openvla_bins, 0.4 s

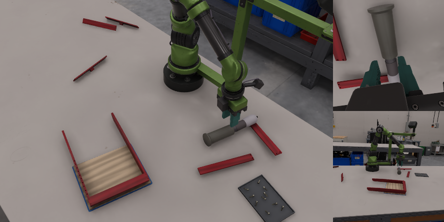R 214 25 1098, 9 64 76, -48 -64 60, 34. Camera 910, 0 -68 -73

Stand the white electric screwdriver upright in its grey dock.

172 110 141 118 107 150 162
